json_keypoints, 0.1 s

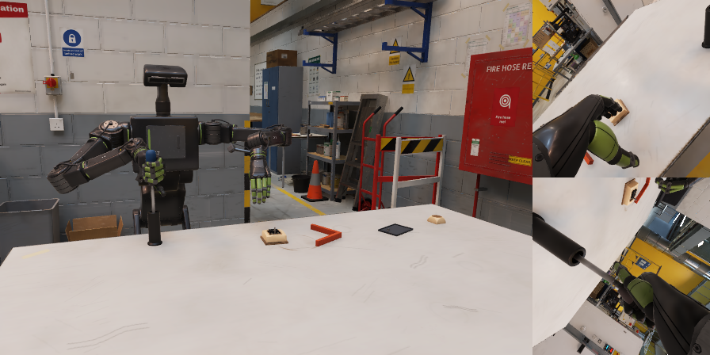R 588 -121 220, 86 -44 -24, 42 90 -15, 0, tips 68 95 79, 21 33 77, 5 27 66, -11 24 61, -28 39 74. L 500 271 122, 0 1 -100, -96 26 0, 85, tips 15 3 125, 21 -97 125, 4 -97 125, -12 -98 122, -28 -97 106. Base. Camera 1825 -184 468, -92 34 -19, 35 94 1
{"right": {"points": [484.4, -68.0, 248.9, 583.7, -130.2, 221.3, 592.0, -112.3, 218.2], "thumb": [67.9, 94.8, 79.0], "index": [20.8, 32.5, 77.4], "middle": [5.3, 26.7, 66.2], "ring": [-10.7, 24.3, 61.4], "little": [-27.5, 39.3, 73.5]}, "left": {"points": [500.0, 270.5, 242.1, 449.0, 285.0, 122.3, 550.6, 257.2, 122.0], "thumb": [14.5, 3.1, 124.6], "index": [21.1, -97.1, 125.2], "middle": [4.0, -97.3, 125.1], "ring": [-12.1, -97.8, 121.7], "little": [-27.6, -96.6, 106.3]}, "base": [0.0, 0.0, 0.000]}

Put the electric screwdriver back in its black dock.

{"right": {"points": [483.9, -67.1, 225.9, 583.2, -129.2, 197.9, 591.5, -111.3, 194.8], "thumb": [64.7, 96.0, 80.0], "index": [20.8, 31.8, 71.7], "middle": [5.5, 28.8, 60.7], "ring": [-10.6, 26.6, 56.0], "little": [-27.4, 39.0, 70.4]}, "left": {"points": [500.1, 270.6, 242.2, 448.8, 285.2, 122.4, 550.7, 257.3, 122.0], "thumb": [14.6, 3.3, 124.6], "index": [21.0, -97.3, 125.2], "middle": [4.1, -97.4, 125.1], "ring": [-12.1, -98.0, 121.7], "little": [-28.1, -98.3, 106.0]}, "base": [0.1, 0.1, 0.000]}
